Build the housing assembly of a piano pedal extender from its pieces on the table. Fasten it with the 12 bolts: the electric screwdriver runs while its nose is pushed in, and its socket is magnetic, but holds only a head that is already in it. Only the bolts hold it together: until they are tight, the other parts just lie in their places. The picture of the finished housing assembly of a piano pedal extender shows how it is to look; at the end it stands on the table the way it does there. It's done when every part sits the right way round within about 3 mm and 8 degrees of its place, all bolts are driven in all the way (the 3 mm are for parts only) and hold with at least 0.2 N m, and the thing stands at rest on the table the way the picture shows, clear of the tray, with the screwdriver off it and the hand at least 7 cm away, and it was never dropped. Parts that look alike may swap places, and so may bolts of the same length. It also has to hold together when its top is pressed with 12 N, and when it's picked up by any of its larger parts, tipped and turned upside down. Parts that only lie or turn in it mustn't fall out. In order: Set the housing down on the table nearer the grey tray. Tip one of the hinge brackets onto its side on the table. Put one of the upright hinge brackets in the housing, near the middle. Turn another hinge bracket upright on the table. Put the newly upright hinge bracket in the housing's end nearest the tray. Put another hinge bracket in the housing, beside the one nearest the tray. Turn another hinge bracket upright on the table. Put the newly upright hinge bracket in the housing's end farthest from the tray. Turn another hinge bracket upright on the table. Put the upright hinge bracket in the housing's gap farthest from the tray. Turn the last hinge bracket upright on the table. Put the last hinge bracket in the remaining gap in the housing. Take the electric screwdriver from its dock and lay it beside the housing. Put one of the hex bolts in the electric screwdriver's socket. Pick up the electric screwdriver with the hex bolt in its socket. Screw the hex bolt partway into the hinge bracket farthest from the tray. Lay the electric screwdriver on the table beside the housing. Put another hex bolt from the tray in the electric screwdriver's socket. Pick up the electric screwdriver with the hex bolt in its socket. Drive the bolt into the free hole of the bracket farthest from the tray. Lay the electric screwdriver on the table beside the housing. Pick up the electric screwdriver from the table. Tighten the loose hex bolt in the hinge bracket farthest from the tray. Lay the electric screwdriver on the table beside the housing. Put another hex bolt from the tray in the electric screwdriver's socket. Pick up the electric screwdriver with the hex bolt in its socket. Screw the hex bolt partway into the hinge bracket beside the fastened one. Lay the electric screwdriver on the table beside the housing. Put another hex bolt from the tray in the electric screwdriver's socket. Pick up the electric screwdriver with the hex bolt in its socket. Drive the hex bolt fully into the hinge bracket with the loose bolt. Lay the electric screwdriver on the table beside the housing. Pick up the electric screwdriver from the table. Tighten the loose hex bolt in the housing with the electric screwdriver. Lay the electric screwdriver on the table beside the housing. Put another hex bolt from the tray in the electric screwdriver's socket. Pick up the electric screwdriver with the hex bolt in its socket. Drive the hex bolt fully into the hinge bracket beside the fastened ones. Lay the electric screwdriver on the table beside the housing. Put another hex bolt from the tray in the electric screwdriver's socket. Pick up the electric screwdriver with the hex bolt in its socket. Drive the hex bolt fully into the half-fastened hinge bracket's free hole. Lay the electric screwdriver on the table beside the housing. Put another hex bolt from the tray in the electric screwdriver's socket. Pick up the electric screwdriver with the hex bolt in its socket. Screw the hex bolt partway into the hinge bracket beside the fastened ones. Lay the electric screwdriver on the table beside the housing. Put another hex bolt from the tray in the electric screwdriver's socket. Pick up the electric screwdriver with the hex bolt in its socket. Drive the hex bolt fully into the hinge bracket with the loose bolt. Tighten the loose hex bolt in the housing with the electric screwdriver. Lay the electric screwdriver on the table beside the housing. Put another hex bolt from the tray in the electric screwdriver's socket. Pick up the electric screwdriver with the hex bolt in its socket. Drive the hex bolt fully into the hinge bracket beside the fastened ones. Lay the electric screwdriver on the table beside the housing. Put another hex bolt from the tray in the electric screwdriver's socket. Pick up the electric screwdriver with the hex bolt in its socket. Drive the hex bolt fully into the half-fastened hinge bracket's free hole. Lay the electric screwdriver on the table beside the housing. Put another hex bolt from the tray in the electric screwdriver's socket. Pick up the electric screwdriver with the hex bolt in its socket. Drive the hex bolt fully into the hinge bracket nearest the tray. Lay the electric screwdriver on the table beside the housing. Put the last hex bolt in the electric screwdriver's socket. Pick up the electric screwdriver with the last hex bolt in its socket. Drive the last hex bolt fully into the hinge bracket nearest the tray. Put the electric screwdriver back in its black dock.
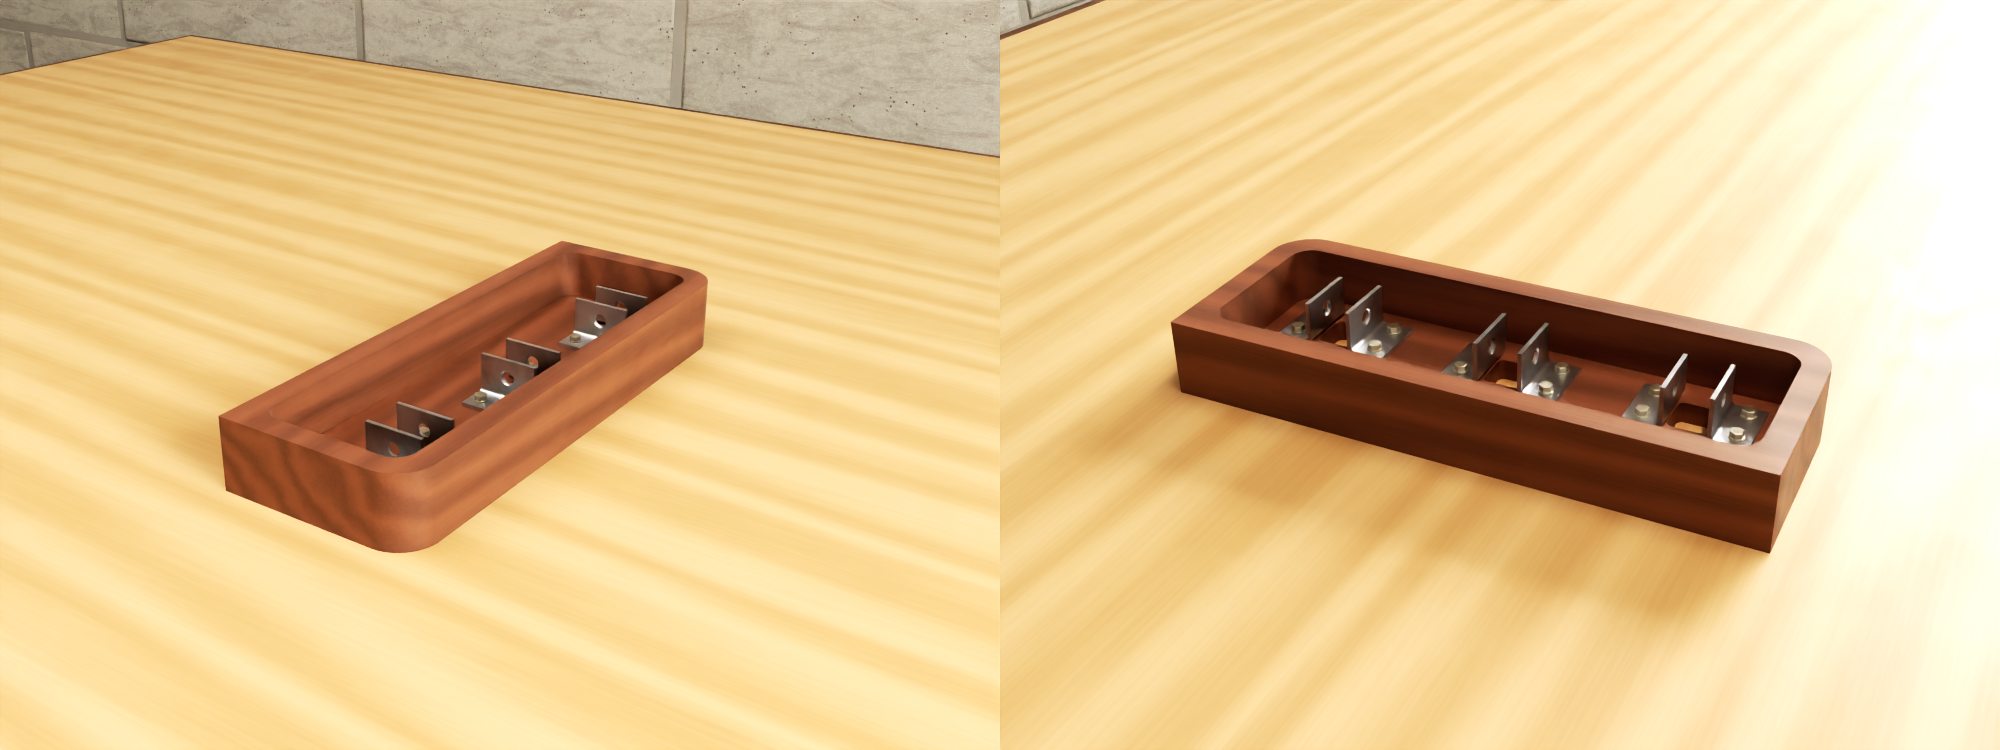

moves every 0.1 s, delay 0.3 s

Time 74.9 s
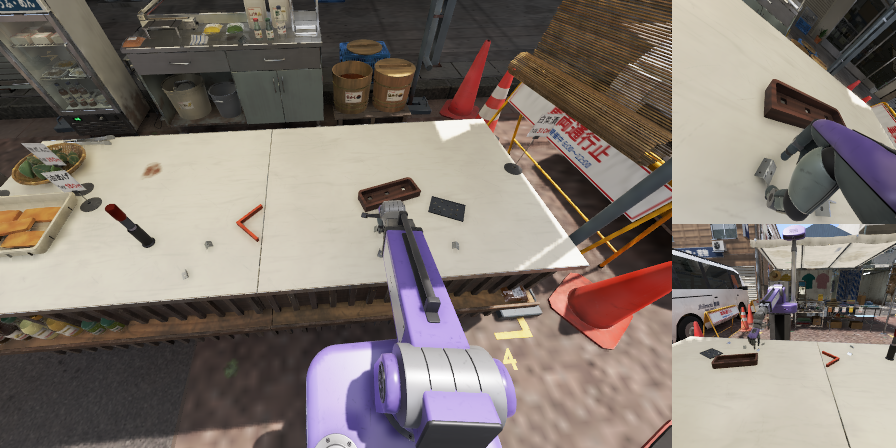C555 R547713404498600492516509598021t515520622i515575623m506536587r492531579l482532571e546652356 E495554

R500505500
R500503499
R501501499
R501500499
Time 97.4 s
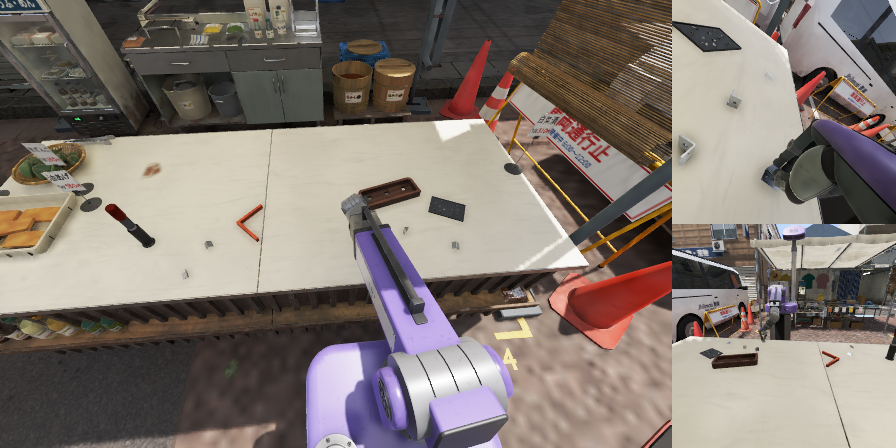C555 R544709377499600499593501463000t516542621i523555621m507556622r492530566l483531559e522651360 E495554

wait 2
Rr500500499
R501493503500499500500
R502483508500498500500i500498500
R504477521500495499500
R507478534499492499500
R509483547499488499500
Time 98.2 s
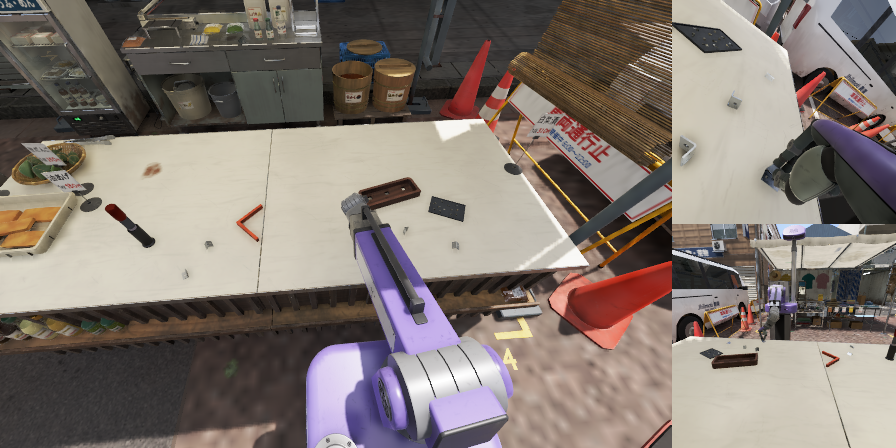C555 R544708378499600499593501464000t516542621i523555621m507556622r492529567l483531559e522650360 E495554

R511486554499486499500
R511489557500484498500
R512491558500483498500
R512494557500482498500
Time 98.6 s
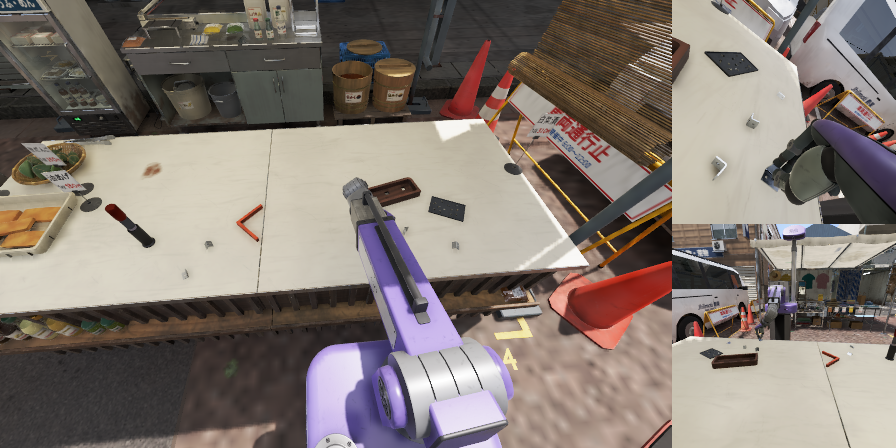C555 R546700391500600498597499475000t516542621i523555621m507556622r492529567l483531559e523644369 E495554

R513496558500481498500
R513499556501482498500
R514501556501482498500
R514504555501483498500
